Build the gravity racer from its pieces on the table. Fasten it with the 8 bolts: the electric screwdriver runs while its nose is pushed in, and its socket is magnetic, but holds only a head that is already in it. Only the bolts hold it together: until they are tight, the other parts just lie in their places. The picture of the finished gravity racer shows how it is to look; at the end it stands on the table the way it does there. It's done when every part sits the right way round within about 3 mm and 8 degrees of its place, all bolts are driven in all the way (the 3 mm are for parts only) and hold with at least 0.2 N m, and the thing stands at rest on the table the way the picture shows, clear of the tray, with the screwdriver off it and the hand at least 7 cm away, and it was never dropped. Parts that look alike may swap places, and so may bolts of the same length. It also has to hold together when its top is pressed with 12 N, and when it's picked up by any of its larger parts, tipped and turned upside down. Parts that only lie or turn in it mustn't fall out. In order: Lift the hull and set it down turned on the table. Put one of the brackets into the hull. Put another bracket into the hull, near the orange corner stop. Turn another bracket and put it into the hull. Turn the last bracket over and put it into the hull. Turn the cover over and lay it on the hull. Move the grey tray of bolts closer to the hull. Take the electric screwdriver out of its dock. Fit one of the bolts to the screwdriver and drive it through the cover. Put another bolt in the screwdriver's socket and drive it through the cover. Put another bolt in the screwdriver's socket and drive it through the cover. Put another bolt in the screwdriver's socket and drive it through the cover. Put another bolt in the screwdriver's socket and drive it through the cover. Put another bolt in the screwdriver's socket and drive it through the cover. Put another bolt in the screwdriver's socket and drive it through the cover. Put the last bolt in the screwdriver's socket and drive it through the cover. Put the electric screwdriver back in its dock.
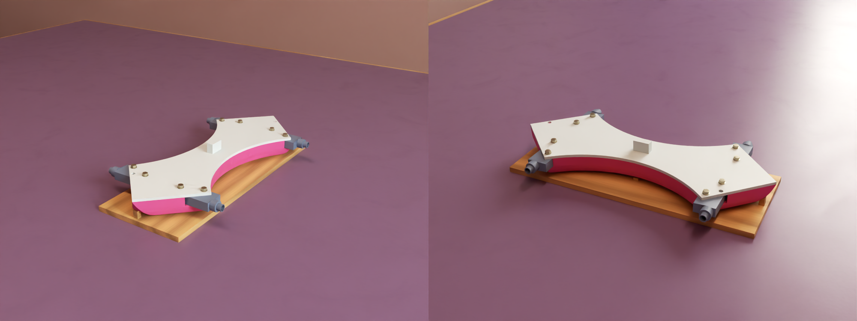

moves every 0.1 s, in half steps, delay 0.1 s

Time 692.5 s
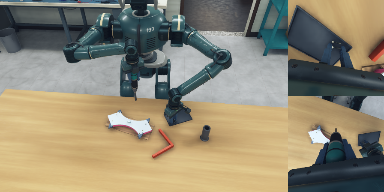C546 R476719490499600501593500537036e403674495 L530781468501600499426500433023e591688491

L505500517500546500500e503490501
L504500520500568500500
L503500518502584499500
L505500517502586499500
L504502516500578500500e509504507
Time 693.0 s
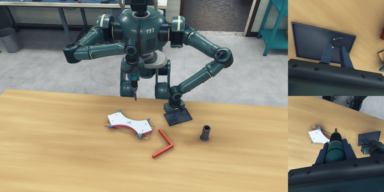C546 R476719490499600501593500537036e403674495 L531781472500600499402500479023e592686492

Re500496500 L502502510500554500500
L502502506500526500500e504506505
hold
L503502501500502500500
hold
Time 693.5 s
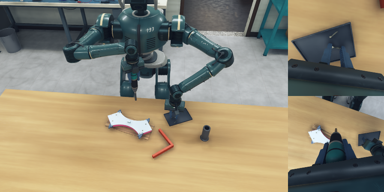C546 R476719490499600501593500537036e403674495 L532781475500600499402500521023e593687493

L500502500
hold
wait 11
L500502500500500500503
hold
L500502500500498500505
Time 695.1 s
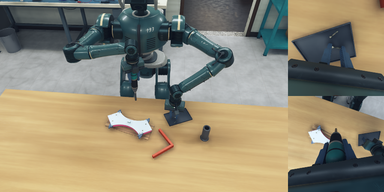C546 R476719490499600501593500537036e403674495 L532781475500600499402500521026e593687493

hold
L500498500
L500490500500498500500
L498482501500488500500
L498480501500470500500
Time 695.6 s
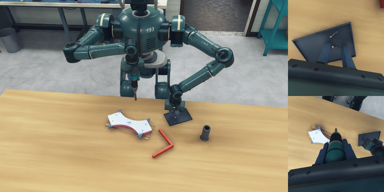C546 R476719490499600501593500537036e403674495 L532780475500600499402500520031e594687493

L496482500500450500497
L496484500500432500500
L494486501500420500500e501500502
Re500500500 L494488501500416500497
L492492501500414500500e500502500
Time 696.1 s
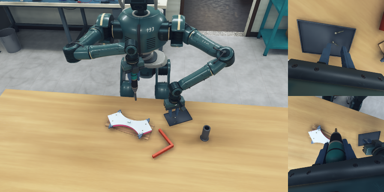C546 R476719490499600501593500537036e402673495 L530775475501600499405500469028e595687494

Re500506500 L494490502501414502497
L494486501499416503500e500498500
L496490502500420500497
L496488500500432500500
L496494502502452499497
